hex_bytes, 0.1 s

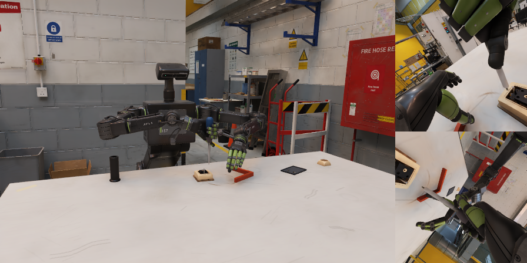R 96 270 1239, 77 26 -58, 56 15 82, 0, tips 67 95 79, 21 36 81, 5 28 69, -11 26 64, -27 40 74. L 145 399 1217, -24 88 -40, 11 44 89, 85, tips 15 3 125, 21 -97 125, 4 -97 125, -12 -98 122, -28 -97 106. Base. Camera 468, 0 19 98, 100 -1 0

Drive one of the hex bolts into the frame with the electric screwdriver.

8007FC7FA800800800FFF8008008008008008008008008008008008008008008008067FF7FF8008008001BC8008008008008008008008008008008008008008008008027E7800
